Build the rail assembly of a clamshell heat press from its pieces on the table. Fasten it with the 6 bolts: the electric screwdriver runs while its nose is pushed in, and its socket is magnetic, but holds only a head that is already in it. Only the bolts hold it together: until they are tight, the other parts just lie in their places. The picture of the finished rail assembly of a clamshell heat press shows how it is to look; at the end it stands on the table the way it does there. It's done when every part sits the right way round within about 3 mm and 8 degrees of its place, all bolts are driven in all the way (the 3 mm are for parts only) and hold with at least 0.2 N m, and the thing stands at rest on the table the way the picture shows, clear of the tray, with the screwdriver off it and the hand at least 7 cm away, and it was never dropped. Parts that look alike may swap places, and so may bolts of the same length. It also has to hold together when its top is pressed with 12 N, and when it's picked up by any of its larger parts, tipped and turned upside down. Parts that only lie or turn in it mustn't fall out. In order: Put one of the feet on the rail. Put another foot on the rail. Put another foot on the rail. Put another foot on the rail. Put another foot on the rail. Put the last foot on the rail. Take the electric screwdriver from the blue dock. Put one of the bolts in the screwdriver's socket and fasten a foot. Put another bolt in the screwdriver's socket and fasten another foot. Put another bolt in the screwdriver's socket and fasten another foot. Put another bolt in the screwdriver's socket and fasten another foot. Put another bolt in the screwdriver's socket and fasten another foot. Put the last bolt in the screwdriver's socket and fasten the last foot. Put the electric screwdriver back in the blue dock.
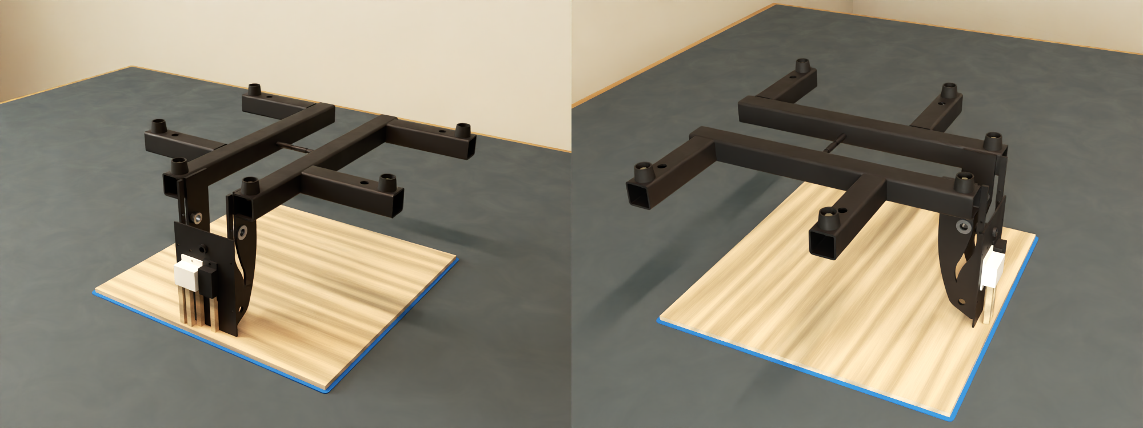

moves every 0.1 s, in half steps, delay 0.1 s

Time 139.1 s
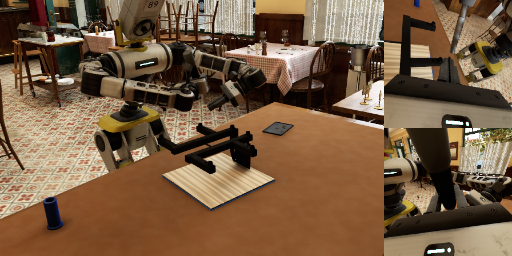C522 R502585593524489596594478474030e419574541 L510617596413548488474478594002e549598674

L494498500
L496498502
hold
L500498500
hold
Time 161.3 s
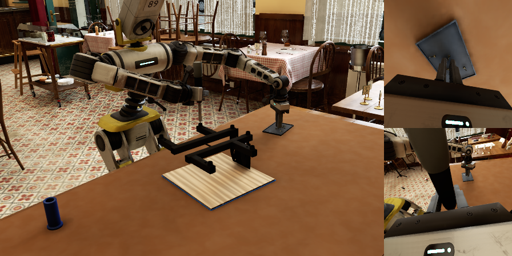C522 R506602598549526583587497450030e413561541 L597670671500600501478499598008e546593717

R500504500
hold
R500502500
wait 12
R500502502
R502500504
hold
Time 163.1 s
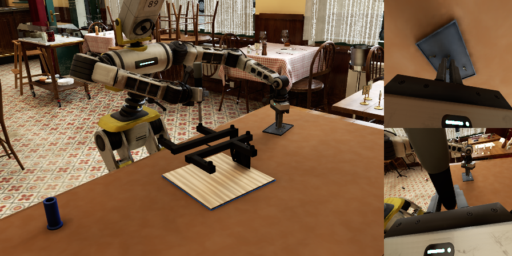C522 R506603598549526583587497450030e413561541 L597670671500600501478499598008e546593717

R502500498
R500500496
R500500502
R500500504
R498500500
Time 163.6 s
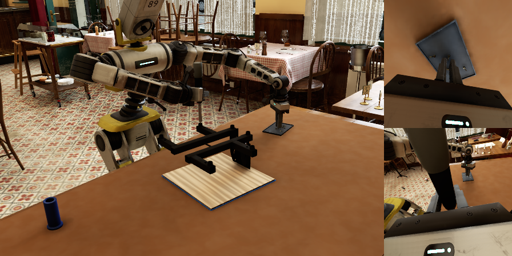C522 R506603598549526583587497450030e413561541 L597670671500600501478499598008e546593717

R498500496
R498500500
R500500504
hold
R502500502
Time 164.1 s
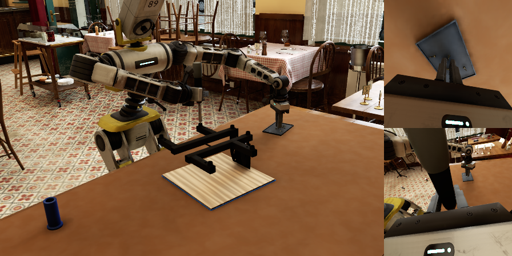C522 R506603599549526583587496450029e413562541 L597670671500600501478499598008e546593717

R502502500
hold
hold
R500502500
hold
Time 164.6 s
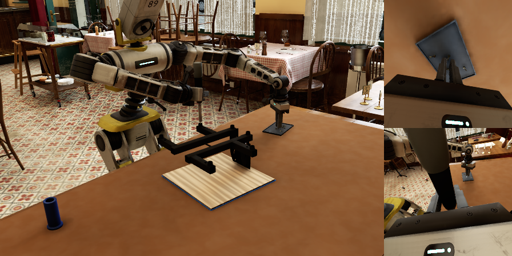C522 R506603599549526583587497450029e413562541 L597670671500600501478499598008e546593717

hold
hold
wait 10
R500500500
R500496500
hold
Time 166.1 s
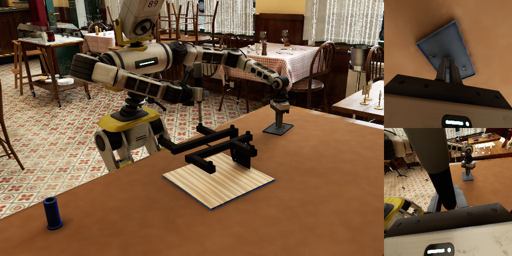C522 R506603598549526583587497450029e413562541 L597670671500600501478499598008e546593717

R502496502
hold
R500500500
R500502500
R500502500e502498502
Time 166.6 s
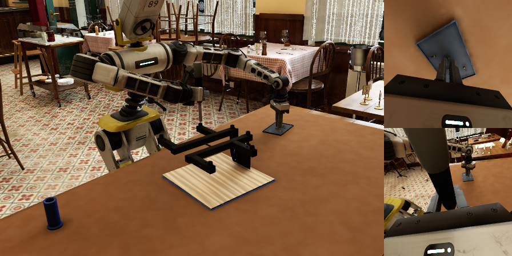C522 R506603599549526583587497450029e413562541 L597670671500600501478499598008e546593717

R500504500 Le502494500
hold
hold
hold
hold
hold
